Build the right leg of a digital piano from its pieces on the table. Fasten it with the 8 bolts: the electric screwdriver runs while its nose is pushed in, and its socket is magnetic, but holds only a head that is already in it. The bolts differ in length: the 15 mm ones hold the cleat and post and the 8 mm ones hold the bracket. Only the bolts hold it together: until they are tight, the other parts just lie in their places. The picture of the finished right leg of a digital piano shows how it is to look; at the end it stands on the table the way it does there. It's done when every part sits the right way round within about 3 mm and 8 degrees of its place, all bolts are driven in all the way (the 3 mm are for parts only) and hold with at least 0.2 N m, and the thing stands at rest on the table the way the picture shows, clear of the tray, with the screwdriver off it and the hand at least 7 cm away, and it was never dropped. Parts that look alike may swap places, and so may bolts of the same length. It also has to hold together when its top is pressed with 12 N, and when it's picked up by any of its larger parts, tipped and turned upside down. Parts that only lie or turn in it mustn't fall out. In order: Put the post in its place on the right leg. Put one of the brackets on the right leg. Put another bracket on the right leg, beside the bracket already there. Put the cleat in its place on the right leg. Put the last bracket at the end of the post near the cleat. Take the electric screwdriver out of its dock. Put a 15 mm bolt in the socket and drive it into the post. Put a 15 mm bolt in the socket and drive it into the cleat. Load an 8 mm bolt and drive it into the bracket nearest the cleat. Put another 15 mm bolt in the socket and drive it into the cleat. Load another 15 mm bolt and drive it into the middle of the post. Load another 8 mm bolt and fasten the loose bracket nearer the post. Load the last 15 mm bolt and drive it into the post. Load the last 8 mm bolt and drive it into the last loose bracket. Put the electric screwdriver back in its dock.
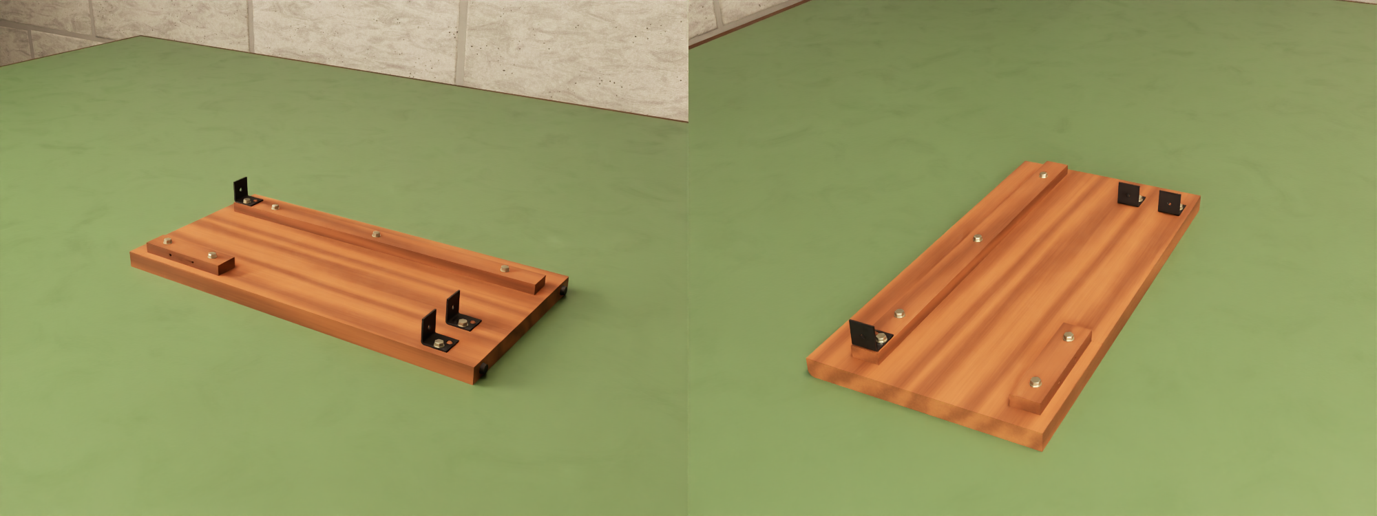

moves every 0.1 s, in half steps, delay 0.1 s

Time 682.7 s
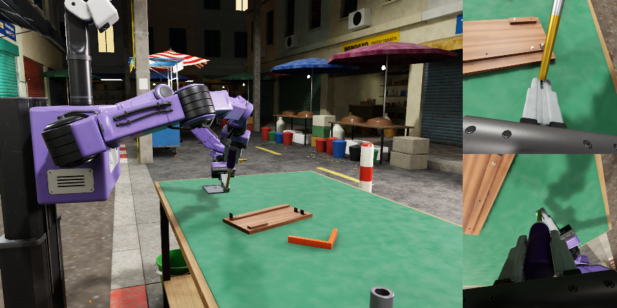C509 R502557572488585551403478513031e478506465 L496591590516560422402500480002e429500621

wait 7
L500502500500500500514
L500502500500500500507
hold
hold
L498498500
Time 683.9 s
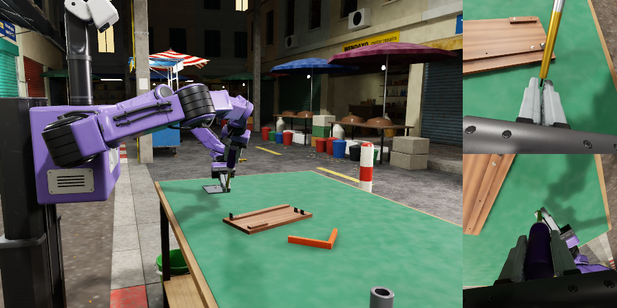C509 R502557572488585551403478513031e478506465 L496592590516560422402500480007e429500621

R498496500 L498496504
R500492496e502504496 L496494512502498500500
R502488486498500498500 L492490532504496504500
R508486470492500498500 L487490556508492512500
R517488446482500494500 L481494584514482524500
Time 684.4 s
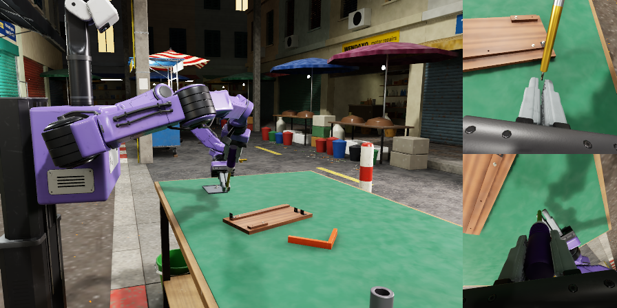C509 R502556570488586550403479514031e479505464 L495590594516562423403498478007e427499622

R529496422472500492500 L478502604523470536500
R544508397460500491500e496472484 L474510620531458548500
R556516381452500489500 L472516632537450553505
R560522375448500487500 L474518640539442553500
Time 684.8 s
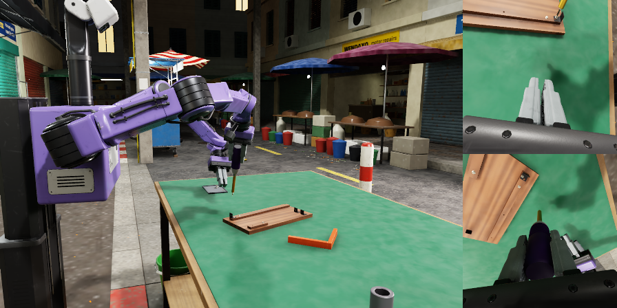C509 R509557556493594532402487517031e478501461 L491591613514576437412481457009e428494619

R558528379450500487500e494484498 L476516646541438549500
R549532401456500489500 L476514648543434545497
R537536425468500492500 L474512648545432541500
R523532456480500496500 L474512646545430537500
